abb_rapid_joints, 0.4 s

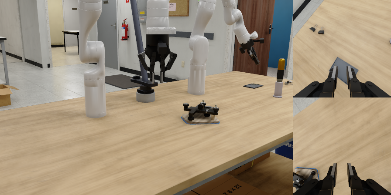R joints -22 20 -33 99 12 65 135, 461 -305 1001, 0 0 -100, -49 -87 0, 22. L joints -69 12 18 136 -81 20 129, 180 724 933, 30 45 -84, 57 -80 -22, 19. Camera 1216 -934 1189, -76 59 -26, 61 79 0
T_ROB_R: MoveAbsJ [-21.6,19.9,-33.3,99.0,11.7,64.6,135.1], vmax, fine, tool0;
T_ROB_R: g_MoveTo 21.6;
T_ROB_L: MoveAbsJ [-69.1,12.0,17.9,135.8,-80.9,19.5,128.9], vmax, fine, tool0;
T_ROB_L: g_MoveTo 19.0;

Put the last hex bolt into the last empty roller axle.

T_ROB_L: MoveAbsJ [-72.9,19.1,20.4,137.4,-101.5,26.3,145.6], vmax, fine, tool0;
